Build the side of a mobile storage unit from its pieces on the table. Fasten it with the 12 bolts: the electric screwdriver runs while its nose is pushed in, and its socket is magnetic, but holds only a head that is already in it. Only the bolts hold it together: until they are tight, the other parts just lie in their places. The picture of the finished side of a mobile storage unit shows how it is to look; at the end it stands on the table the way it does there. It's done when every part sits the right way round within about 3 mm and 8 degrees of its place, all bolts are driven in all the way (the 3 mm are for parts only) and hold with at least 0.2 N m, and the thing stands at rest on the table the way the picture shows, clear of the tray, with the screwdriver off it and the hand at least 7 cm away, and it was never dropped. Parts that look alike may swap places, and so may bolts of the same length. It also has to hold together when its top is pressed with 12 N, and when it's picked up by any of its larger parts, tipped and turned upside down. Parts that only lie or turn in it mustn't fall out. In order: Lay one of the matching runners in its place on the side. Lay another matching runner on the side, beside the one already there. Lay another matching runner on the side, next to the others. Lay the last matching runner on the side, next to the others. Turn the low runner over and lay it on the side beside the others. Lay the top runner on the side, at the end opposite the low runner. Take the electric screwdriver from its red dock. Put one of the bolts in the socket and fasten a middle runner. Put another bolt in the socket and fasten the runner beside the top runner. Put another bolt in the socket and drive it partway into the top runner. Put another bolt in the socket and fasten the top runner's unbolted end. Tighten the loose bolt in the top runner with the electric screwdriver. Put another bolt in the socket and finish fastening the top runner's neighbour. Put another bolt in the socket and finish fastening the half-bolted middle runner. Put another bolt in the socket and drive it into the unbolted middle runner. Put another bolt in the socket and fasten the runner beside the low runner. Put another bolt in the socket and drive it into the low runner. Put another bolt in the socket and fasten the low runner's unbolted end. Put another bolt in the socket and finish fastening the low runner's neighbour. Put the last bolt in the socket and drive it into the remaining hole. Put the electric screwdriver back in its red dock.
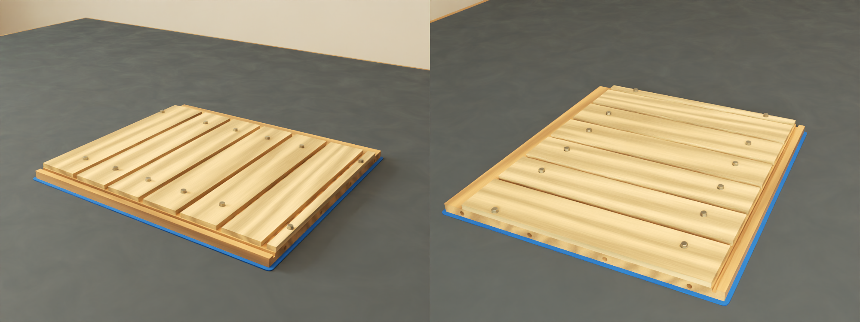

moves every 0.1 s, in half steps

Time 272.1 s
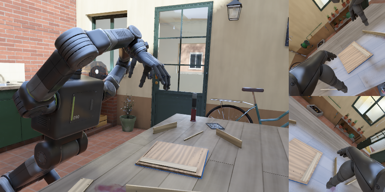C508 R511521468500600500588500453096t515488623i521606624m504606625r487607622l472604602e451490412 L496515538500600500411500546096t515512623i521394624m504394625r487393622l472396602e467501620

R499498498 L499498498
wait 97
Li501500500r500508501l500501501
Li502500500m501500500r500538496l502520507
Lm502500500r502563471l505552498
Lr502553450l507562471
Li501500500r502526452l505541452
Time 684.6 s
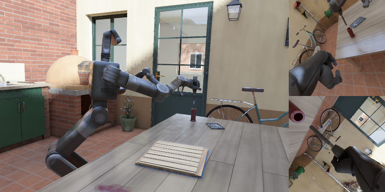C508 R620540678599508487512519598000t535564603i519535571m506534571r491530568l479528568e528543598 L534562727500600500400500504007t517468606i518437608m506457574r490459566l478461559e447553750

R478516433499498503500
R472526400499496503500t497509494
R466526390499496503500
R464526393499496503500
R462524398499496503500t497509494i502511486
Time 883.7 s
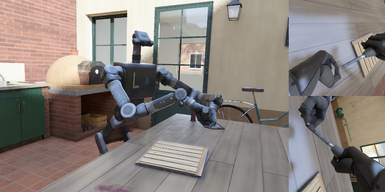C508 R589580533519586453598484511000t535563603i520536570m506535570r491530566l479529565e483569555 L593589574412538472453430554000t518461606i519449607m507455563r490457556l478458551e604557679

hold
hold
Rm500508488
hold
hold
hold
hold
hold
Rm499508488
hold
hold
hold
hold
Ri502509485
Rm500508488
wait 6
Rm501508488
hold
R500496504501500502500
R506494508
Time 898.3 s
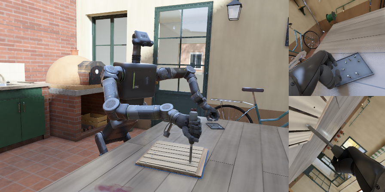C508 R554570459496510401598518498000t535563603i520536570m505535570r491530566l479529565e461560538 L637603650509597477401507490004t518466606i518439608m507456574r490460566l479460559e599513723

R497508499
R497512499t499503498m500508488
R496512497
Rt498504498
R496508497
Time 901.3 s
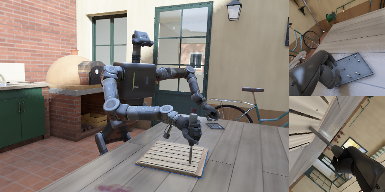C508 R554572459496511401598518498000t535563603i520536570m506535570r491530566l479529565e462561539 L637603650509597477401507490004t518466606i518439608m507456574r490460566l479460559e599513723

R497512499m499508488
hold
hold
R496510497
Rm500508488
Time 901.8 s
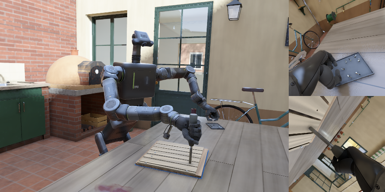C508 R554573459496511401598518498000t535563603i520536570m505535570r491530566l479529565e462561539 L637603650509597477401507490004t518466606i518439608m507456574r490460566l479460559e599513723

hold
Ri501510486
R497512499
hold
hold
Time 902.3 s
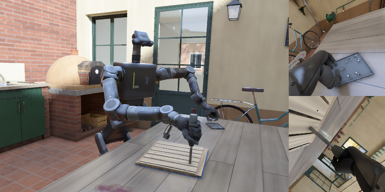C508 R554573459496511401598518498000t535563603i520536570m505535570r491530566l479529565e462561539 L637603650509597477401507490004t518466606i518439608m507456574r490460566l479460559e599513723

R496510497
Rt499503498m501508488
hold
R496512497t499504498
Rt499504498
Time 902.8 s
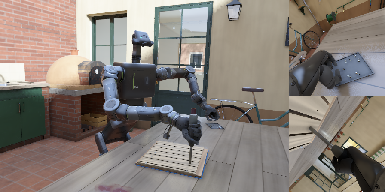C508 R554573459497511401598518499000t535564603i520536570m506535570r491530566l479529565e462561539 L637603650509597477401507490004t518466606i518439608m507456574r490460566l479460559e599513723

hold
Rt498504497m500508488
Rt498505497
Ri502509486
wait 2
Rt499502499
R497508499t500501499
R498502501
R499490503
R499474503t499502499
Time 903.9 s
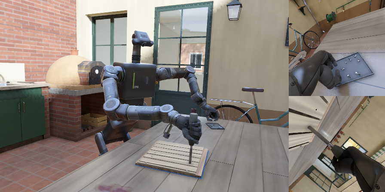C508 R554572459496511401598518498000t536563602i520536570m506535570r491530566l479529565e462561538 L637603650509597477401507490004t518466606i518439608m507456574r490460566l479460559e599513723

R501464502
R501464502
hold
Rl499512482
hold
Ri501509485
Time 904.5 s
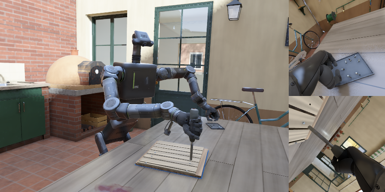C508 R555567459496510401598518497000t536563602i520536570m506535570r491530566l479529565e462559538 L637603650509597477401507490004t518466606i518439608m507456574r490460566l479460559e599513723

R498496501
hold
Rl498511482
hold
Rm499508488
hold
hold
hold
Rm500508488
Rl499512483
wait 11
Rl498512483
hold
hold
Rm501508488
Ri502510486
hold
hold
Rr498512484
Rm500508488
hold
Ri501510486
hold
hold
Rm499508488
hold
hold
L497500499
L501510488500498500500
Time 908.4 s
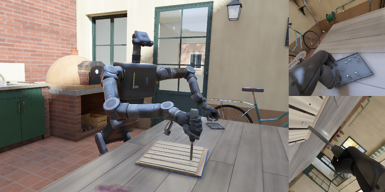C508 R555567459496510401598518497000t535563602i520536570m505535570r491530566l479529565e462559538 L637603650509597477401507490004t518466606i518439608m507456574r490460566l479460559e599513723

L504522480500496500500
L503526483500496500500
Rr499512484 L498522492
Rm500508487 L496512497
hold
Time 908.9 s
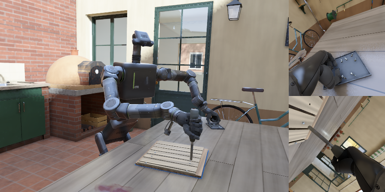C508 R555567459496510401598518497000t536563602i520536570m505535570r491530566l479529565e462559538 L638609647510597477401507488004t518466606i518439608m507456574r490460566l479460559e600522721

hold
hold
L498498501
hold
hold
Rm501508488
Rl499512483
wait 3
Rm500508488
hold
L498498501
L501502502
Rl498512483 L501506502
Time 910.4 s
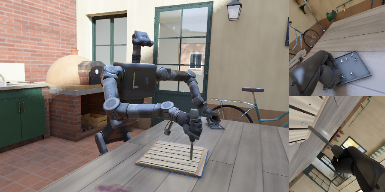C508 R555567459496510401598518497000t536563602i520536570m506535570r491530566l479529565e462559538 L638610647510597477401507488004t518466606i518439608m507456574r490460566l479460559e600522721

L498506501
Rm499508488 L497506499
L498496501t500501501
hold
hold
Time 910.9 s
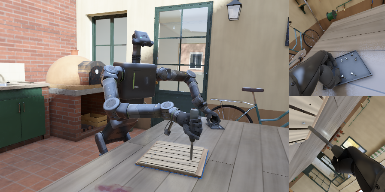C508 R555567459496510401598518497000t536563602i520536570m505535570r491530566l479529565e462559538 L638610647510597477401507488004t518466606i518439608m507456574r490460566l479460559e600522721

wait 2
Rm500508488
Lt500499501i500502500
L496500502499500498500t500496500i501505500
L496502502
Lt500497500i501505500
Rr499512485 Li500505500
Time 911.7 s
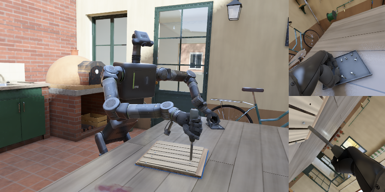C508 R554567459496510401598518497000t536563602i520536570m505535570r491530566l479529565e462559538 L638610647510597477401508488000t518463606i519444608m507456574r490460566l479460559e600523721

Lt500499501i500505500
Lt499499501
Lt499497501
Lt500498499i501504498m499500499
Lt501494496i502508494m500500497r500500497l500500498
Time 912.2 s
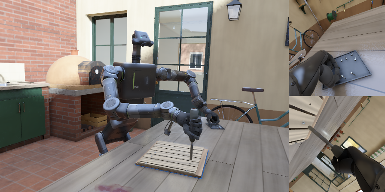C508 R554567459496510401598518497000t536563602i520536570m505535570r491531566l479529565e462559538 L638610647510597477401508488000t518461606i519448609m507456574r490460566l479460559e600523721

Rm501508488 Lt501490493i502512491
Lt501489493m500500497r500500497l501500497
Ri502509485 L498500501t501488494m500500497r500500497
Lm500500497l501499498
Rm500508488 Lm500500497r500500497l500499498
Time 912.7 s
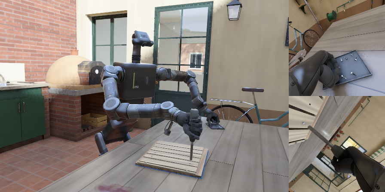C508 R555567459496510401598518497000t536563602i520536570m506535570r491530566l479529565e462559538 L638610647510597477401508488000t518461606i520449608m507456569r490460561l479460556e600523721

Li502512492m500500497l500500498
Lm500500497r500499497l500500498
Lm500500497l500499498
Lt501490494i502510493m500500497r500499498l500499498
Lt501493496i502507495m500499498r500499499
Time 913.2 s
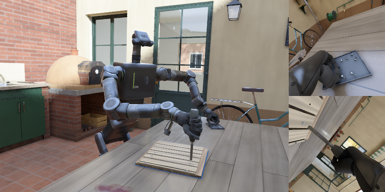C508 R555567459496510401598518497000t536563602i520536570m506535570r491530566l479529565e462559538 L638610647510597477401508488000t518461606i519449608m507456564r490459558l478459552e600523721

Rm499508488 Lt501496498i501505498m500500501r500499500
R501494506504500498500i501510486 L498494501t501497498i501504498m500500503r500500502l500500502
R506486517508500498500 L496478500m500501504r500500503l500501503
R515482535514498497500 L490462489497502504500t500496498m500500503r500501503
R524488553523496493500 L481460469494508512500
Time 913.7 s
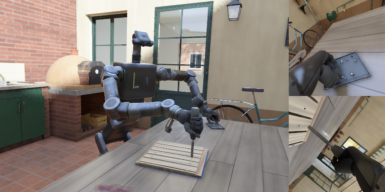C508 R556566462496514401599517499000t536563602i520536570m505535570r491531566l479529565e462559537 L637607646509597476401506488000t518462606i520449608m507456567r490458560l478460554e600520721

R530500566531496491500m500508488 L468466449491512522500t500495497i500505497
R532504571533496491500 L456474428488518530500t501494497i501505497
R535504572533496491500 L447478414485522534500t501493496i501506496m500500499r500499499
R537504576535496490500r498512484 L444478412484522536500t501492496i501507496l501500499
R535502576536498491500 L446478413484522536500r500499498
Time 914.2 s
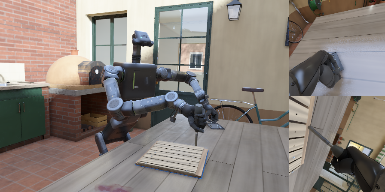C508 R566568481502541409600508506000t536563602i520536570m505535570r491530566l479529565e467560540 L625600627479592467402480505000t518462606i519449608m507456567r490458560l478460555e602525719

R532502580536498491500 L448476412484522536500t501491495i502508495m500500499
R533502582533496491500 L447478410484522536500l500499499
R534506579533496491500 L446480411484522536500t501490494i502509494m500500498r500500499l500499499
R536506574534496492500 L445484413486520536500t501489494l500499499
R537504571536496491500 L443486410484520536500i502510493r500500498
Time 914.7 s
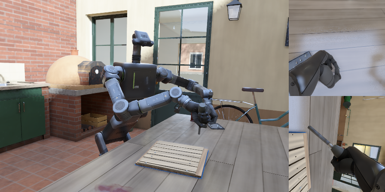C508 R576571502509566426599498510000t536563602i520536570m505535570r491530566l479529565e475562544 L610595603444574463417451527000t518462606i519449608m507456565r490458558l479459553e604541706

R534504570533496491500 L444486407484522536500t502488493m500499499r500499498l500500499
R535506572533496491500 L448484407484522536500i503511492m500499498
R532504571533496491500 L449484409486522536500t502488492l500500499
R529506568531496491500 L446482411486522536500e496544409
R519512562526498494500r499512484 L451484426488518530500l500499499
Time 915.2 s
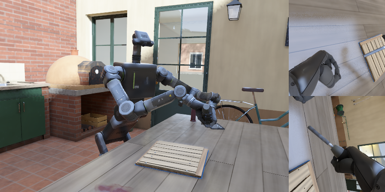C508 R586575521518584448598486511000t535563602i520536570m505535570r491530566l479529565e482565550 L595591579417546469445433549000t518461606i519449608m507455563r490457557l478459552e604556684

R511512550 L472490460493508517500r499500499
R508512543 L488496490
R504514540
R502512532m501508488
R499506516
